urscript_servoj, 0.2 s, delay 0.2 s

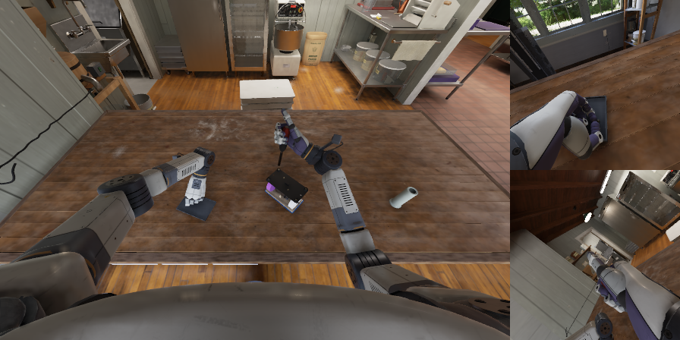R joints 18 13 -11 93 109 -45 9, 575 -49 326, -10 98 18, 98 7 16, 0, tips 68 94 80, 22 39 72, 5 32 59, -11 30 56, -28 38 68. L joints 56 21 -81 45 70 -107 -145, 501 300 -3, 1 39 -92, 100 1 1, 0, tips 19 -40 104, 19 -54 106, 7 -44 68, -10 -41 61, -22 -40 55. Torso joints 753. Base. Head 0 52. Camera 124 -1 698, 61 0 -79, 0 -100 0
servoj([0.3067, 0.2333, -0.1848, 1.6145, 1.9002, -0.7874, 0.1624]) # right
rq_move(255) # right
set_thumb([0.068, 0.094, 0.080]) # right
set_index([0.022, 0.039, 0.072]) # right
set_middle([0.005, 0.032, 0.059]) # right
set_ring([-0.011, 0.030, 0.056]) # right
set_little([-0.028, 0.038, 0.068]) # right
servoj([0.9762, 0.3580, -1.4224, 0.7862, 1.2183, -1.8718, -2.5336]) # left
rq_move(255) # left
set_thumb([0.019, -0.040, 0.104]) # left
set_index([0.019, -0.054, 0.106]) # left
set_middle([0.007, -0.044, 0.068]) # left
set_ring([-0.010, -0.041, 0.061]) # left
set_little([-0.022, -0.040, 0.055]) # left
set_torso([0.753])
set_base([0.000, 0.000, 0.0000])
set_head([-0.0010, 0.9091])

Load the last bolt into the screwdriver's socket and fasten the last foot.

servoj([0.3104, 0.2353, -0.1881, 1.6142, 1.8956, -0.7854, 0.1660]) # right
set_thumb([0.065, 0.096, 0.080]) # right
set_index([0.022, 0.039, 0.070]) # right
set_middle([0.005, 0.035, 0.057]) # right
set_ring([-0.011, 0.031, 0.053]) # right
set_little([-0.028, 0.039, 0.067]) # right
servoj([0.9723, 0.3507, -1.4260, 0.7680, 1.2167, -1.8650, -2.5441]) # left
rq_move(254) # left
set_thumb([0.018, -0.041, 0.104]) # left
set_index([0.019, -0.053, 0.106]) # left
set_middle([0.007, -0.044, 0.064]) # left
set_ring([-0.010, -0.042, 0.057]) # left
set_little([-0.021, -0.041, 0.052]) # left
set_base([0.000, 0.000, 0.0001])
set_head([-0.0022, 0.9082])
